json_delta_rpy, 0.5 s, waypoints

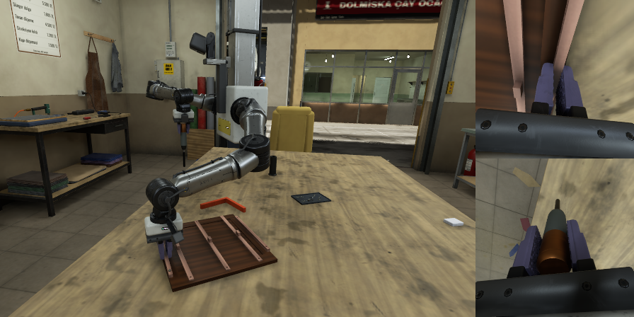R 301 -11 1022, 0 -21 -98, -100 0 0, 30. L 473 662 784, 0 0 -100, 100 4 0, 8. Base. Camera 528 1366 1235, -35 -90 -25, -94 35 2

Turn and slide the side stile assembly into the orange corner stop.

{"right": {"position": {"x": 0.3, "y": 0.4, "z": 1.0}, "rotation": {"roll": 0.1, "pitch": -0.1, "yaw": 0.0}, "grip": 0.00}, "left": {"position": {"x": -16.4, "y": 38.9, "z": 0.9}, "rotation": {"roll": 0.2, "pitch": 0.2, "yaw": 18.2}, "grip": 0.00}}
